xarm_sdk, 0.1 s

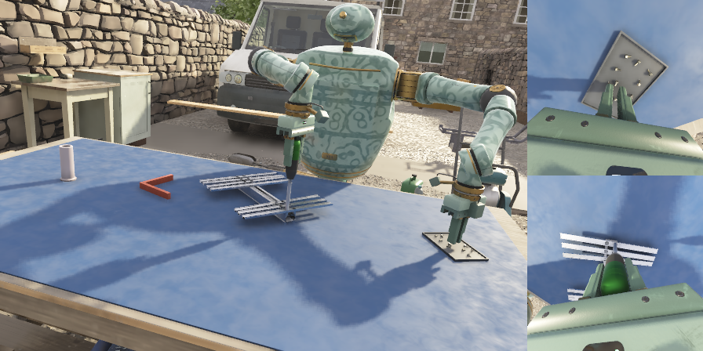R 616 -24 181, 0 1 -100, 96 -29 0, 34. L 540 419 30, 0 0 -100, -76 65 0, 10. Base. Camera 1591 231 457, -90 -31 -31, -35 93 9
right.set_servo_cartesian([615.7, -23.7, 181.1, 179.9, -0.3, 73.4])
right.set_gripper_position(267)
left.set_servo_cartesian([540.4, 419.0, 29.7, -180.0, -0.2, -130.5])
left.set_gripper_position(77)
base.move(0.0, 0.0, 0.0)

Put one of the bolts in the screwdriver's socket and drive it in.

right.set_servo_cartesian([615.8, -23.8, 176.1, 180.0, -0.2, 73.4])
right.set_gripper_position(189)
left.set_servo_cartesian([535.6, 414.7, 29.0, -180.0, -0.2, -114.7])
base.move(0.0, 0.2, 0.0)
